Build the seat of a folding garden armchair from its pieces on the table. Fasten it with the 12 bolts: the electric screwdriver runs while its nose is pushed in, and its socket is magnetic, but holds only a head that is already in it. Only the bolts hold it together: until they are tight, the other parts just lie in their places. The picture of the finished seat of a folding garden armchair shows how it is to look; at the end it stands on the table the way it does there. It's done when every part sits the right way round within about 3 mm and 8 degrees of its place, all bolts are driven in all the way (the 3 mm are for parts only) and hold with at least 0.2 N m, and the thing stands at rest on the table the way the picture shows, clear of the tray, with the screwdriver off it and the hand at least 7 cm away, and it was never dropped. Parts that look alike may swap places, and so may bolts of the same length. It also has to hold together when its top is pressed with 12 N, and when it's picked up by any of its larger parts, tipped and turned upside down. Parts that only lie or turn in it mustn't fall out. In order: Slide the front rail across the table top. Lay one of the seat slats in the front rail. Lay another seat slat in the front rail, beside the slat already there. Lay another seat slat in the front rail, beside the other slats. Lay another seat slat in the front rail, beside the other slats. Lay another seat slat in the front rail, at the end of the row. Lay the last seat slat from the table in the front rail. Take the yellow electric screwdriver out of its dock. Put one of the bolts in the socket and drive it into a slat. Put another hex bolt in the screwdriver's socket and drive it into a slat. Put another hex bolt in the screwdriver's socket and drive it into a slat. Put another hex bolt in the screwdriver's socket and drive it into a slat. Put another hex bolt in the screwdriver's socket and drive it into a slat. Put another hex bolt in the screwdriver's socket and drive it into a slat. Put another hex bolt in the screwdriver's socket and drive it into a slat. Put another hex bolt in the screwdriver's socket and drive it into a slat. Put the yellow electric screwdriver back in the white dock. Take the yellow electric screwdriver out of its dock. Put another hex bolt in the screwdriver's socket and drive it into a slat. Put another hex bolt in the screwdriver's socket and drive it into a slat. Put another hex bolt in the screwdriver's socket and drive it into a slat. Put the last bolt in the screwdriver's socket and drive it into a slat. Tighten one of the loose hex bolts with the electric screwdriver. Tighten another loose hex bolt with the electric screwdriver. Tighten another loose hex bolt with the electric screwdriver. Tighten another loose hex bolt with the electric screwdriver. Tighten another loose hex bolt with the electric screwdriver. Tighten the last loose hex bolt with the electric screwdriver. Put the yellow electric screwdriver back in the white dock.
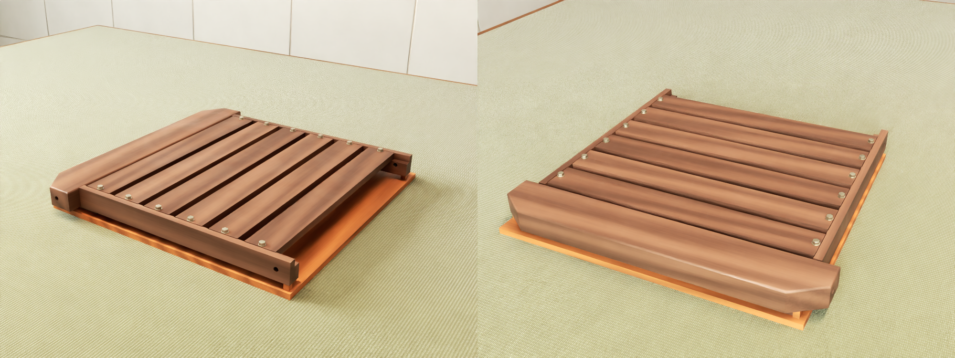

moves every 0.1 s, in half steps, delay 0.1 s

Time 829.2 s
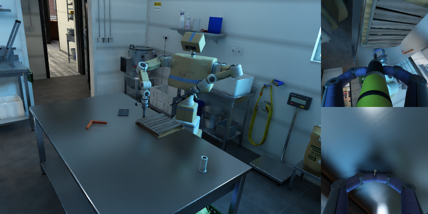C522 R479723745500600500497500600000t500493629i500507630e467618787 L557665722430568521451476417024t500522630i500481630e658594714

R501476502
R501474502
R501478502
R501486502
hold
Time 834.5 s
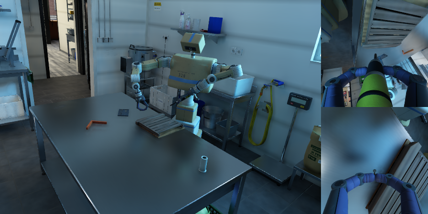C522 R478707746537592489586461466000t500493629i500507630e454622805 L557665722430568521451475417024t500522630i500481630e658595714

R502488506520550483500
R502488506520550483500 L498498504
R502488506520548483500 L480498510
R502486506521546482500 L459500517
R502486506521548482500 L436502526499500498500
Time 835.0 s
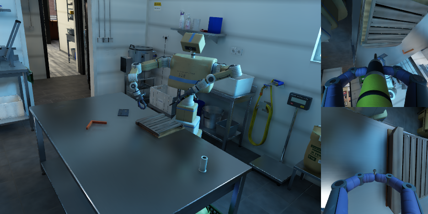C522 R478704747545588487559460430000t500493629i500507630e453624808 L555666723430568522451476417024t500522630i500481630e656595714

R500488504523548481500 L421502532
R500488507523546481500 L414500536e407504502
R503488508526544481500 L412500537500498500500
R502488506526544481500e500498500 L410500538
R503490508526544481500 L411504535e406514524
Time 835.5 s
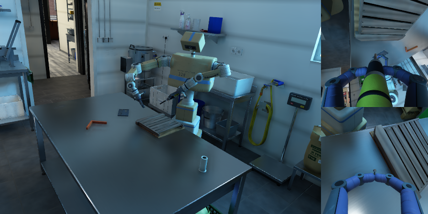C522 R478701748553583484516471406000t500493629i500507630e453625809 L534667731431569522450476417024t500522630i500481630e635596714

R502486506528544480500 L409504536500500500500
R503486508528542480500e502498499 L413504534500500500500
R504492507524536485500 L426512533
R502492506517524489500 L444516524
R503494505510514494500 L460518519
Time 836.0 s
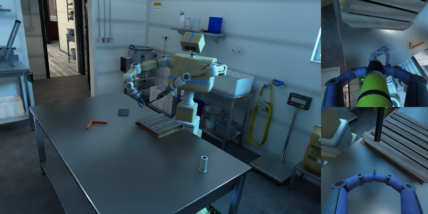C522 R478699749561577481474497403000t500493629i500507630e452625811 L509670741432569522450477416024t500522630i500481630e612601722

L478514510
L490506504
hold
hold
hold
hold
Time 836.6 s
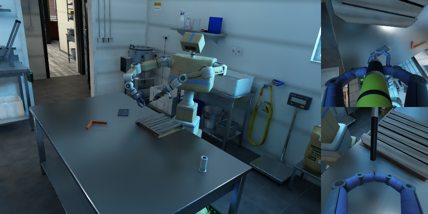C522 R477699750562576481471500404000t500493629i500507630e452626812 L504674743431569522450477416024t500522630i500481630e606604726

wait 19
L503498501502498499500
L501502502505494497500
L497504502511490495500
L494504502514488496500
L493506500516486495500
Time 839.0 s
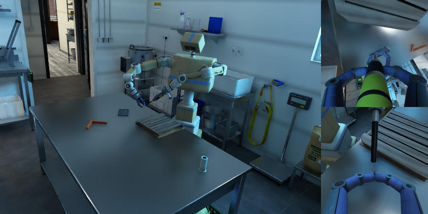C522 R477699750561577481471500404000t500493629i500507630e452626812 L503675743432570522454483413024t500522630i500481630e605606726

L496506500516486495500
L494504502516486495500
L497502502512488497500
L499500503508492497500
L503498501
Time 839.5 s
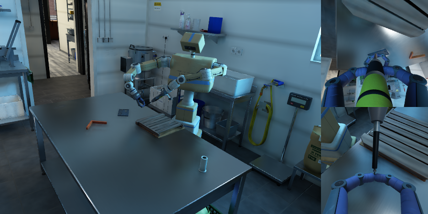C522 R477699750562577481471500404000t500493629i500507630e452626812 L501677743432570523464496407024t500522630i500481630e603610728

L503496501
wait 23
L502496503
L500496504
hold
L501496502
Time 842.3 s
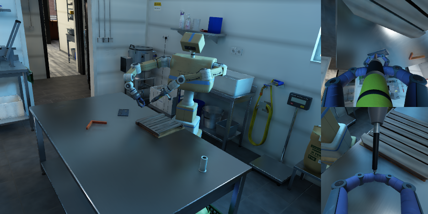C522 R477699750562577481471500404000t500493629i500507630e452626812 L500677743432570523465497406024t500522630i500481630e602610728

hold
hold
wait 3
L506496501
hold
L504498502
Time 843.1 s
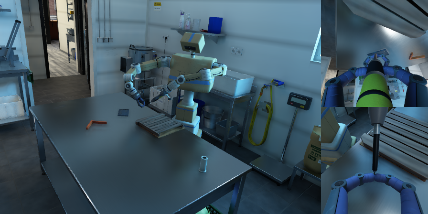C522 R477699750562576481471500404000t500493629i500507630e452626812 L500678743432570523465497406024t500522630i500481630e602610728

L502496503
R504496502
hold
L503494501
L503496501
L506498501
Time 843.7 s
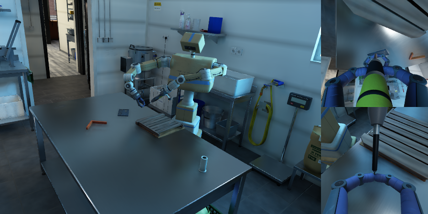C522 R477699750562576481471500404000t500493629i500507630e452626812 L500678743432570523465497406024t500522630i500481630e602610728

L505498504
hold
L504494502
R504496502
L503494501506494498500
